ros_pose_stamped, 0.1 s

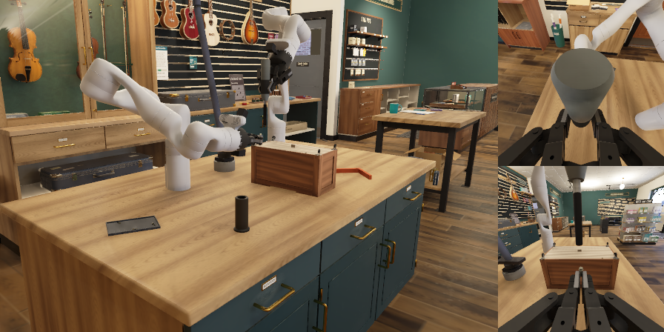R 416 -282 235, -9 99 -12, 100 9 -3, 3. L 408 -220 407, 10 -75 -66, -99 -14 0, 30. Camera 1226 -1304 464, -62 75 -24, 77 64 1
right_pose: {position: {x: 0.4160, y: -0.2823, z: 0.2350}, orientation: {x: -0.513, y: -0.546, z: -0.440, w: 0.495}}
right_gripper: {position: 0.0026}
left_pose: {position: {x: 0.4078, y: -0.2197, z: 0.4065}, orientation: {x: 0.688, y: -0.596, z: 0.312, w: 0.273}}
left_gripper: {position: 0.0300}

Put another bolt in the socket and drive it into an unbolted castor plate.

right_pose: {position: {x: 0.4145, y: -0.2609, z: 0.2387}, orientation: {x: -0.503, y: -0.547, z: -0.453, w: 0.492}}
right_gripper: {position: 0.0034}
left_pose: {position: {x: 0.4078, y: -0.2195, z: 0.4071}, orientation: {x: 0.688, y: -0.596, z: 0.312, w: 0.273}}
left_gripper: {position: 0.0000}
